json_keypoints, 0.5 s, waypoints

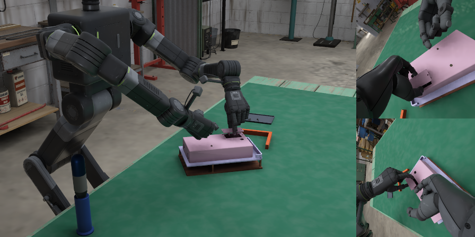R 485 -3 171, -31 94 -17, 77 14 -62, 27, tips 15 17 124, 15 76 126, 6 43 74, -10 41 65, -22 39 59. L 542 87 111, 3 -2 -100, -65 76 -3, 19, tips 15 -23 124, 15 -69 125, 6 -45 62, -10 -43 56, -22 -42 51. Base. Camera 1081 -1256 719, -46 81 -37, 87 49 -1
{"right": {"points": [521.5, -115.8, 191.4, 466.5, -6.7, 185.9, 502.8, -0.1, 156.6], "thumb": [14.9, 17.4, 124.4], "index": [15.2, 75.7, 125.5], "middle": [6.4, 43.3, 73.8], "ring": [-9.8, 40.6, 65.5], "little": [-21.6, 38.7, 59.2]}, "left": {"points": [539.2, 89.2, 230.6, 529.6, 102.1, 110.1, 554.9, 72.5, 111.2], "thumb": [15.2, -23.1, 124.1], "index": [15.5, -69.2, 125.2], "middle": [6.4, -44.9, 62.4], "ring": [-10.0, -42.5, 56.0], "little": [-21.6, -41.6, 51.1]}, "base": [0.0, 0.0, 0.000]}

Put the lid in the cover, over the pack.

{"right": {"points": [521.5, -115.1, 191.1, 466.6, -6.0, 185.4, 502.8, 0.6, 156.2], "thumb": [14.9, 16.5, 124.4], "index": [15.2, 76.3, 125.5], "middle": [6.4, 43.8, 73.1], "ring": [-9.8, 40.6, 65.6], "little": [-21.4, 39.2, 59.1]}, "left": {"points": [539.7, 87.4, 223.6, 535.1, 95.8, 103.3, 550.7, 77.2, 103.9], "thumb": [15.4, -32.0, 122.5], "index": [16.5, -61.1, 123.9], "middle": [6.4, -44.9, 62.3], "ring": [-10.5, -42.1, 56.6], "little": [-21.0, -40.8, 51.9]}, "base": [-0.1, -0.4, 0.000]}
